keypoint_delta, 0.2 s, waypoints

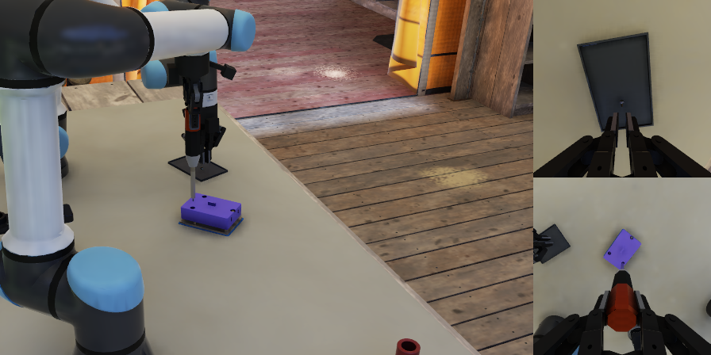R -141 595 1461, 0 100 1, 26 1 -97, 32. L -136 822 1741, 2 100 -3, 81 0 58, 10. Camera 876, 2 45 89, 100 -4 0

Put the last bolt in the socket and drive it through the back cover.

R500499500502500490497499509 L500500500
